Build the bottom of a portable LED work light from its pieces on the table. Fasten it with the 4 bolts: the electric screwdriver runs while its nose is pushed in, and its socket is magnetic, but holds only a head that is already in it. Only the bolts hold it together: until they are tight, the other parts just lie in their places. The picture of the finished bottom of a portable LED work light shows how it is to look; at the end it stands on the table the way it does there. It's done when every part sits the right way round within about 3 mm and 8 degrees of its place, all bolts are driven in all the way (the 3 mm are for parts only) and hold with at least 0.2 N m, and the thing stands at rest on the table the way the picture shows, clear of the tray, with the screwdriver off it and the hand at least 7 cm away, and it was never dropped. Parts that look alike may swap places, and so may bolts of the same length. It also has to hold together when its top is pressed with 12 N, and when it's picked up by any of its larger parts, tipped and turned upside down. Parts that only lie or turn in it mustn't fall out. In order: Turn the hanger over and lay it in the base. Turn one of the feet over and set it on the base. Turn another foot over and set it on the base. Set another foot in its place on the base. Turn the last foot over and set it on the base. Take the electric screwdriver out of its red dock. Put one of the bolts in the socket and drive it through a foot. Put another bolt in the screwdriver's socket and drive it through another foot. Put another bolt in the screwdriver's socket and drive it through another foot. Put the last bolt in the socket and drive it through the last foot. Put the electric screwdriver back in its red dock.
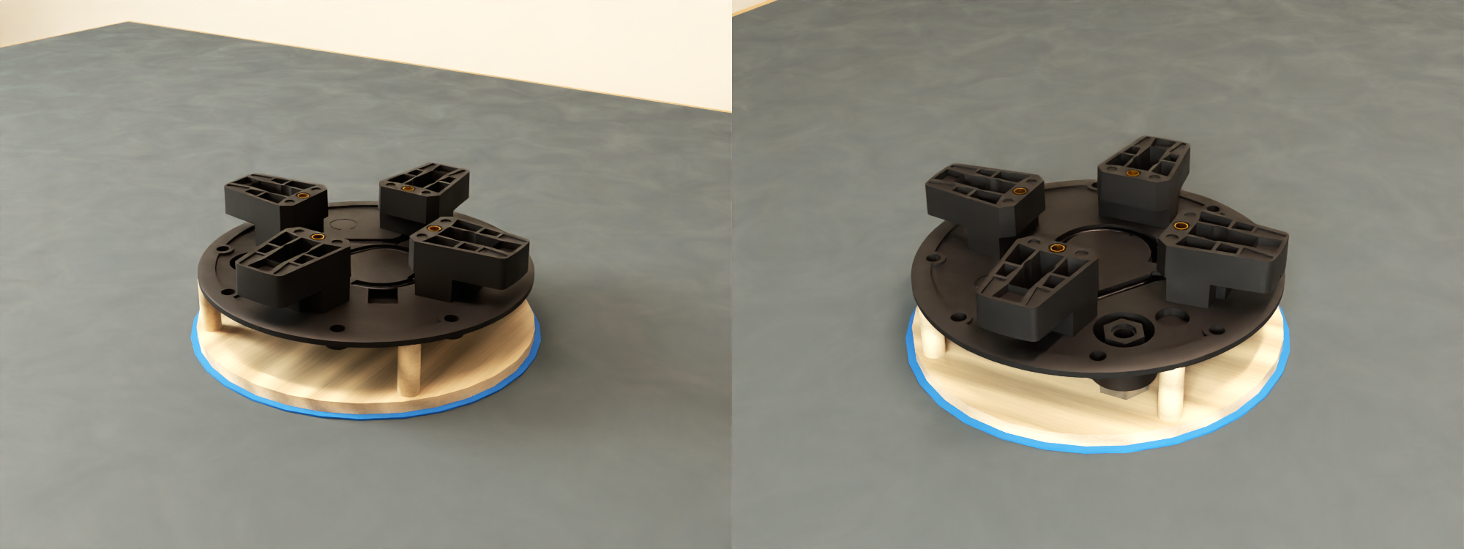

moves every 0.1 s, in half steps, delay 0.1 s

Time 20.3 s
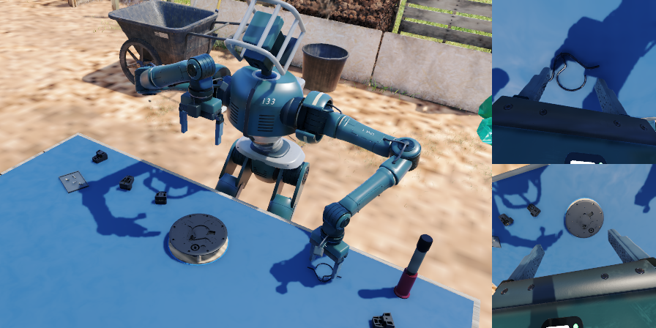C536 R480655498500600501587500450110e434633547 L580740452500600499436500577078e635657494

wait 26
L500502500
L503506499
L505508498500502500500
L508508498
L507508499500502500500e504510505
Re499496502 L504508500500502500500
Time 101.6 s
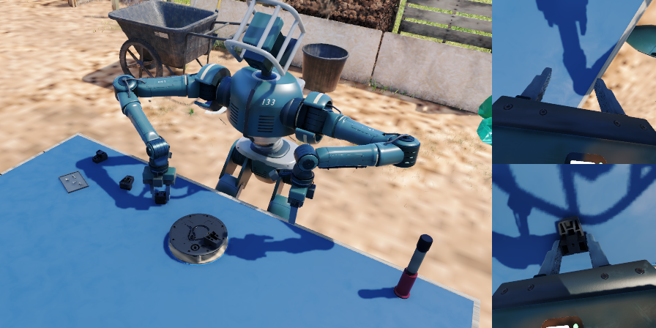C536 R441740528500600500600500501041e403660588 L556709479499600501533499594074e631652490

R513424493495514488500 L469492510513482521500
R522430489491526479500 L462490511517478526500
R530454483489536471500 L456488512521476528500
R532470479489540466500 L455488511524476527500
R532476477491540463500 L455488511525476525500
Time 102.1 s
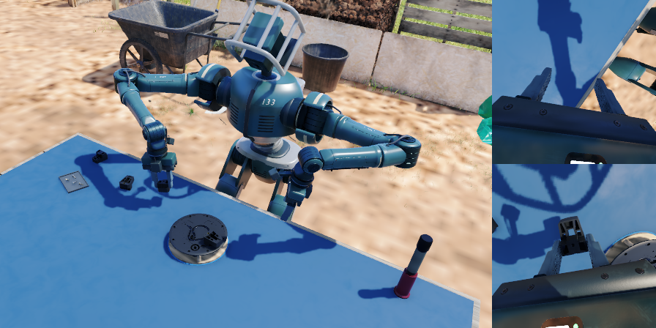C536 R446724526514599493597485482041e402657594 L547707481478597513517491598074e632653491

R532476477492540461500 L453486510525476525500
R531474478495540460500e498504524 L455486511527478525500
R531474481498538460500 L456486509529478526500
R531474478500536459500 L456486509530480524500
R530474480503534458500 L455486511531480522500
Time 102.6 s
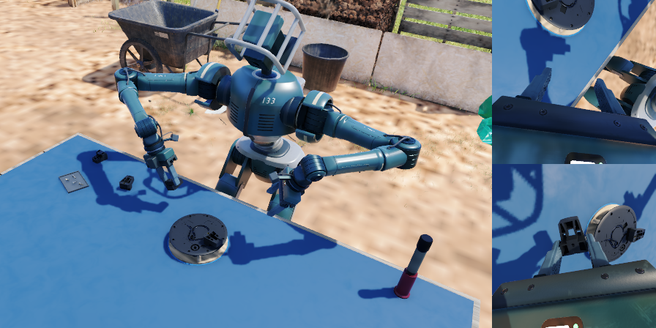C536 R455717519542588477572452451041e402659601 L534703484451583528500468595074e633654491

R530472480504534456500 L455484511531480522500
R531472481505532455500 L456484512531482522500
R530470483508530454500 L457482510534484521500
R530470483509528452500 L457482510535486520500
R530470480510526453500 L457482510535486520500
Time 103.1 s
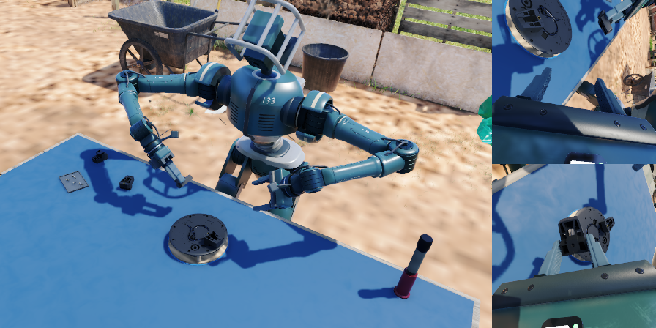C536 R463709514566566464528434431041e402663605 L522699487430560540494440580074e631657490

R529470482511522451500 L458482509537488521500
R529470482512520450500 L460484510537490521500
R529472482515518449500 L460484510538490519500
R529470482517514450500 L458482509538492519500
R529468482517512450500e502528488 L458482506538494519500
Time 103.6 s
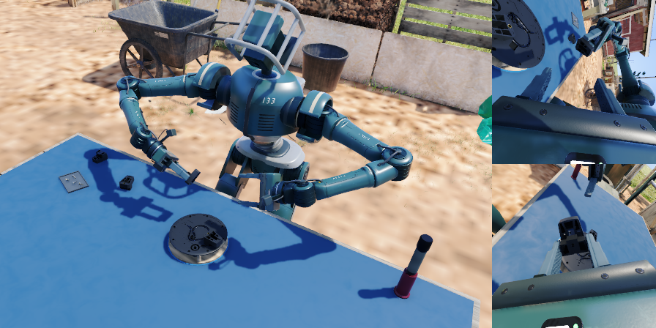C536 R471701509581536454482441421041e402670605 L510694490417530547500416554074e626662486

R527470481516510447500 L458482506539496517500e470530481
R533472478517506450500 L454484513533498514500
R543474474514504455500 L449486522525498512500
R545484473511502469500 L455494523514498508500
R541494477505500487500 L467498518505500503500
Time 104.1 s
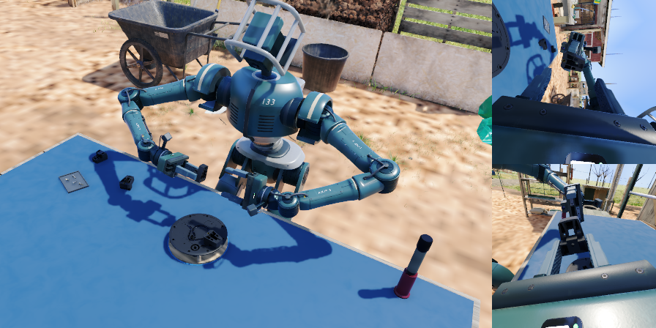C536 R480693503587504451454470416041e404680599 L498690493413502550512404525074e617670480

R528498486 L481498512
R512500495 L493500505
hold
hold
hold
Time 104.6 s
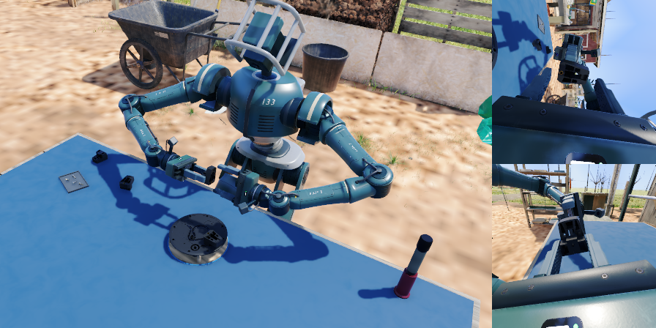C536 R487692499587500451453474416041e406683594 L493690496413500550513403522074e613672479

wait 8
L496500502
L484500512
L473500519
L469500522
L473502519
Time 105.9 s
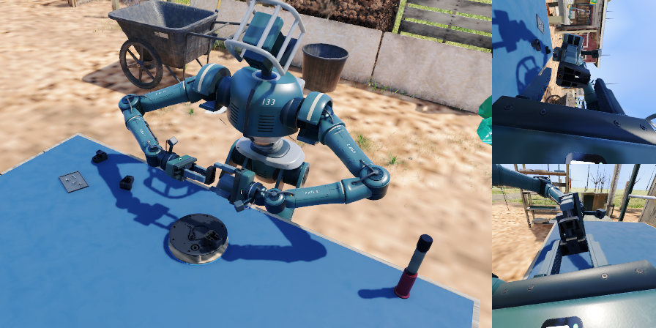C536 R486692499587500451453474416041e406683594 L489690499413500550513403522074e610673477

L484502512
hold
L500498500
L500498500499500502473
hold
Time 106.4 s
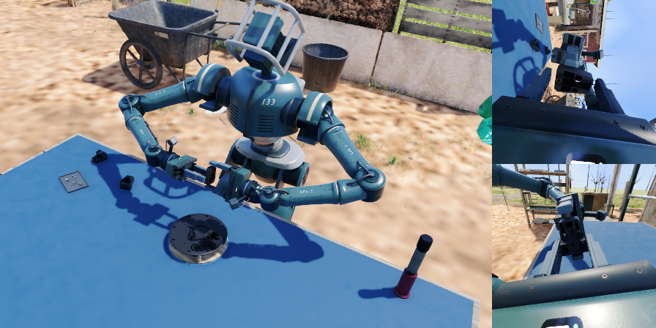C536 R486692499587500451453474416041e406683594 L486690501413500550513403522074e607674476

hold
L500500500
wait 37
R500500500500500500518
hold
hold
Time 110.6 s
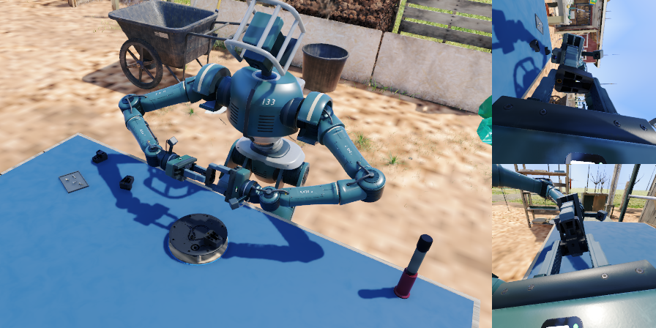C536 R487692499587500451453474416041e406683594 L486690501413500550513404523056e607675476

hold
hold
hold
hold
hold
R494500503 L504502498
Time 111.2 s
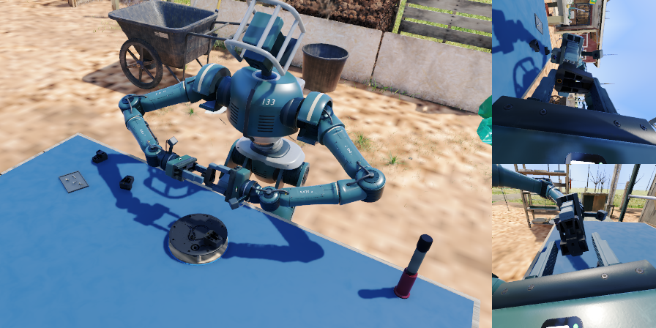C536 R486692499587500451453474416059e406683594 L486690501413499550514404523056e607675476

R479500513 L514504492499500497500
R456502525501500503515 L513508489495500488500
R435508541506500510500e486462557 L498516492488500477500
R421520550511500520500 L481524494482500467500e468424480
R416534551519500536500 L471530495478500458500
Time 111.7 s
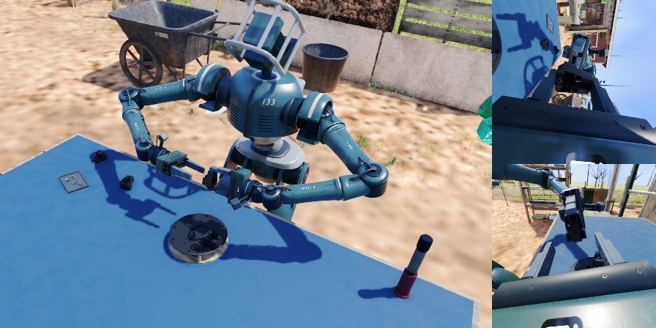C536 R475694506587506451454474415073e404678602 L487693499414513549502404528056e608669476

R415544548524500546500 L467532493475498451500
R415548548527500550500 L469532489473498450500
R415548548527498550500 L472532489475498451500
R412548549527498550500 L474530490475498451500
R411548551529498551500 L473530487473498450500
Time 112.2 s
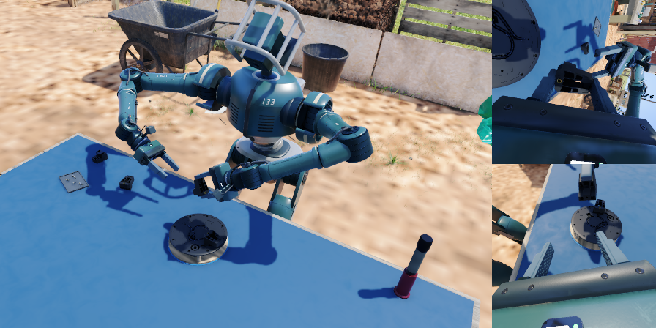C536 R452706520574552458465477409074e403665616 L478701497430559540462421548056e587638473

R412544554529498551500 L477530484473498450500
R412542554527498550500 L477528484472496452500
R413540552527498550500 L477526487472498452500
R412540554529498551500e502486505 L476526489472498452500e388478568
R411540555529498551500 L476524489474498453500e402508551
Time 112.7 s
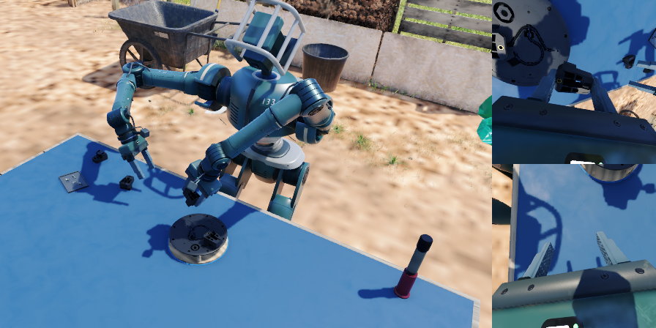C536 R427718535540589477475487404074e404661622 L472709493466592519433461563056e553614491

R412540554527498550500 L477534487476496454500e409532538
R417544554526498547500 L479556488479498460500e417556524
R433546545520498537500 L486566492484498472500e438562508
R464546523511498520500 L495558497e469550494
R490536506505498507500 L500538500497500498500
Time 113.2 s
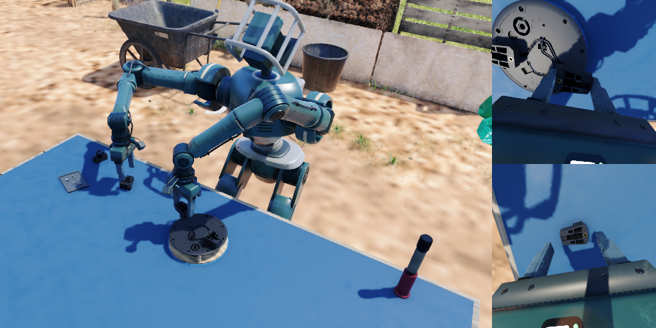C536 R406730548503600498478499402074e404660623 L467722490500600500424499565056e530624499

R500518500 L500518500e499514490
hold
hold
hold
hold
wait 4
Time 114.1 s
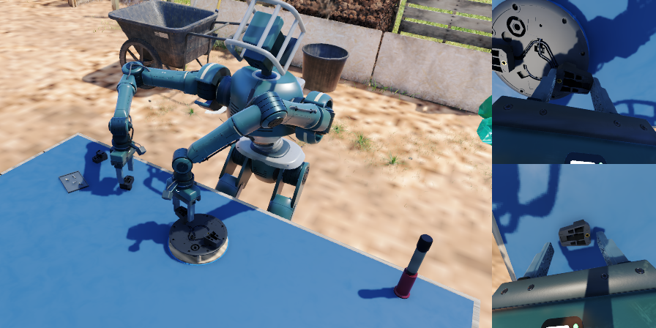C536 R406733549501600500479500402074e404661622 L467726490499600500424500565056e529628497

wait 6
L500502500502500501500
L502510501506500501500
L503516502511500501500e514524476
L504518500512500502500
L504518500510500503500e515526474
L501516503
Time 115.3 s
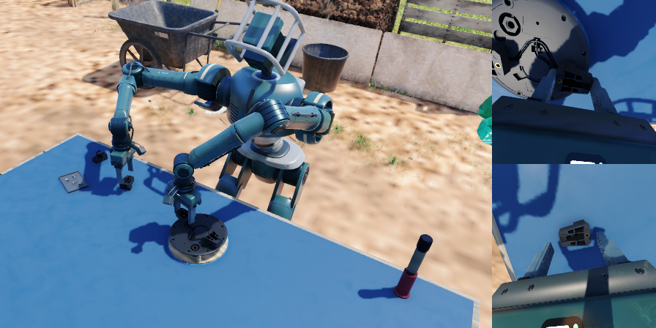C536 R406733549501600500479500402074e404661622 L468729490498600506424495565056e531632493

L499512502e504516489
L497506498
L496506495e503516490
L496506495
L498506495e506514490
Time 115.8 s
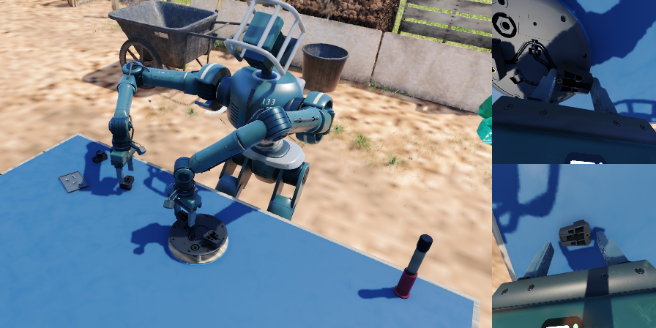C536 R406733549501600500479500402074e404661622 L467731490497600508424493565056e532636490

L500506496498502503500
L503506495494500506500e513502489
L504506493495500504500
L506506494497500501500
L505506496495500497500e499506497
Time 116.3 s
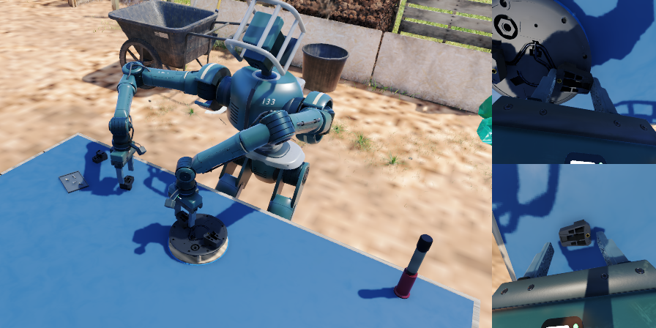C536 R406733549501600500479500402074e404661622 L467731490495600506425492565056e535637488

L504508498492500493500
L503508499493500492500e488510505
L503508499495500493500
L502506501e497514498
L502506501
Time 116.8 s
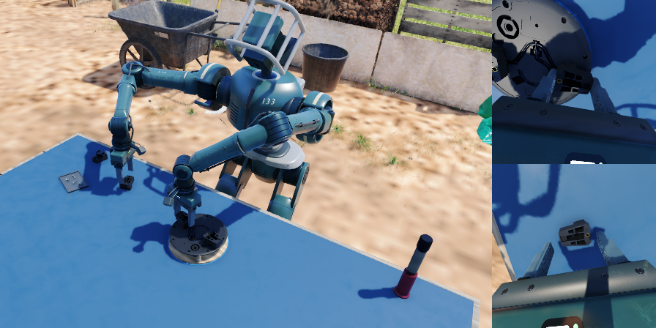C536 R406733549501600500479500402074e404660622 L467731490499600501424498565056e533638488

hold
L502506501
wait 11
L501504503
L501502503500500500514
L501502503500500500509
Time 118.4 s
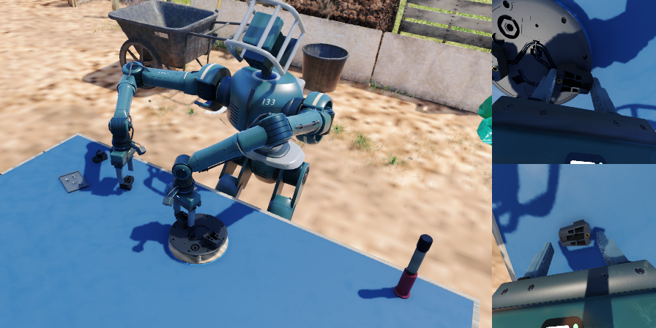C536 R406733549501600500479500402074e404661622 L467731490499600500424499565056e533639488

hold
L500500500
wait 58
R500502500
R501514498502508501500
R502528497502514501500
R502534497
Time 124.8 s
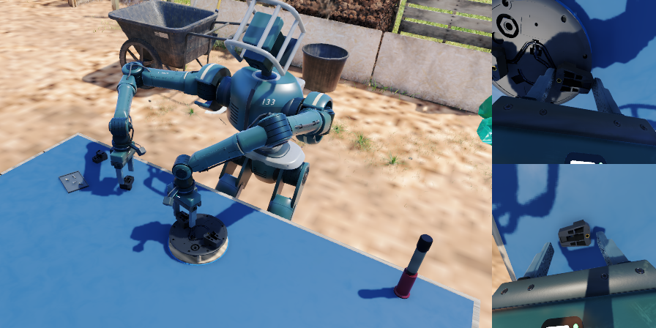C536 R406734549501600500477501403074e404661621 L467731490499600500424499565065e533639488

R503532499500504500500
R502520501
R500508500
hold
R500500500500500500473
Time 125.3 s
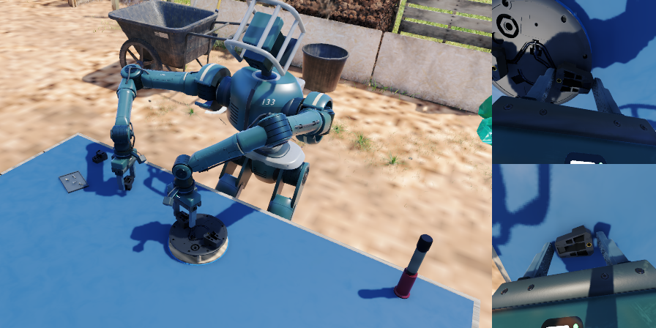C536 R406741548501600501472501404074e403663619 L467731490499600500424499565065e533639488

hold
hold
hold
hold
hold
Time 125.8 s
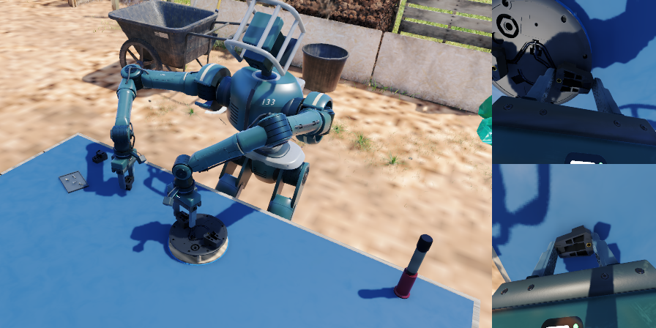C536 R406741548501600501472501404056e403663619 L467731490499600500424499565065e533639488

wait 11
R501494498 L500494500
R501476498 L500474500
R506456494 L504450500500502500509
R521438487500502500500 L519428499500506500500
R540432474500506500500 L539424497500514500500
R562450459500508500500e493482459 L567446492500528500500
